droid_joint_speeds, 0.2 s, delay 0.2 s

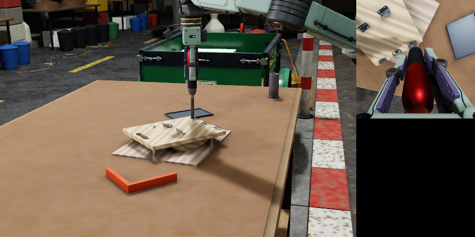R joints -51 111 87 88 68 93 -56, 763 43 188, -1 -1 -100, 31 -95 1, 29. Torso joints 609. Base. Camera 386 1511 483, 27 -92 -28, -96 -27 -2

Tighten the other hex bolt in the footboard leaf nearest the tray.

[0.00, 0.00, 0.00, 0.00, 0.00, 0.00, 0.00, 0.88, 0.000, 0.000, 0.000, 0.00]
